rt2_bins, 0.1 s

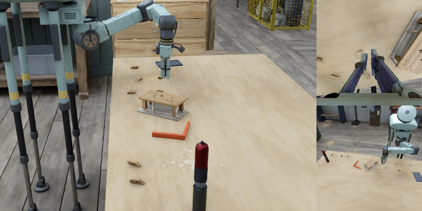R 612 -228 115, -2 0 -100, -25 -97 0, 10. Base. Camera 429 -2030 760, 7 91 -41, 100 -8 0

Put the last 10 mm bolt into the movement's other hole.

0 127 145 125 128 128 133 234 128 128 128
